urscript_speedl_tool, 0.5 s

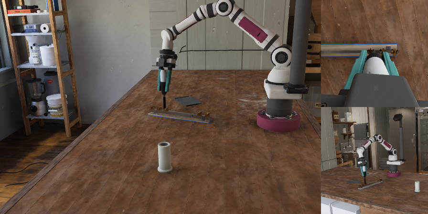R -3 383 1451, -15 97 -21, -83 0 55, 30. Camera 516, -1 31 95, 100 4 0

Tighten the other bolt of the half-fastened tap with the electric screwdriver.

speedl(in_tool([0.000, 0.000, 0.001, 0.00, 0.00, 0.05]), a=5)
rq_move(255)
